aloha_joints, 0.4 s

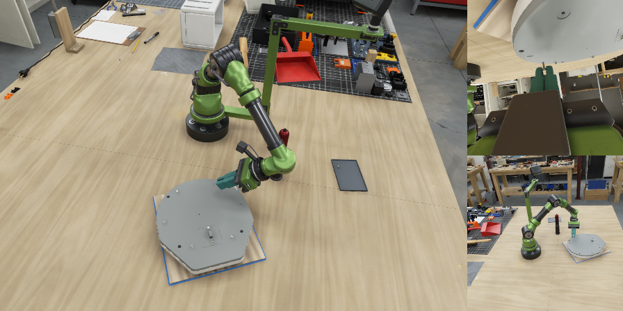R joints -24 43 22 94 -84 113 -61, 350 130 96, -1 -78 -63, 100 -1 0, 6. Camera 1027 251 896, -71 -10 -70, -18 98 5
[-0.425, 0.751, 0.386, 1.643, -1.458, 1.975, -1.071, 0.06]

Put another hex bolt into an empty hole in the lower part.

[-0.389, 0.795, 0.302, 1.628, -1.432, 2.057, -1.049, 0.00]
